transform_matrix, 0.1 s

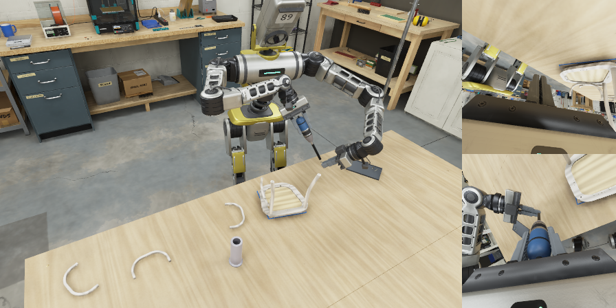R 349 71 261, 36 44 -82, -7 -86 -50, 35. L 415 163 110, -45 -54 -71, 77 -64 0, 3. Base. Camera 1291 -470 907, -78 19 -60, 23 97 2
right matrix: 0.929 -0.071 0.364 0.349 -0.240 -0.863 0.444 0.071 0.283 -0.500 -0.819 0.261; gripper: 0.035
left matrix: 0.452 0.770 -0.451 0.415 0.546 -0.638 -0.543 0.163 -0.706 -0.001 -0.708 0.110; gripper: 0.003
base: 0.000 0.000 0.000

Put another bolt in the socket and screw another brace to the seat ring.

right matrix: 0.928 -0.070 0.365 0.349 -0.240 -0.863 0.445 0.071 0.284 -0.501 -0.818 0.262; gripper: 0.025
left matrix: 0.452 0.770 -0.450 0.416 0.547 -0.638 -0.542 0.161 -0.705 -0.001 -0.709 0.112; gripper: 0.005
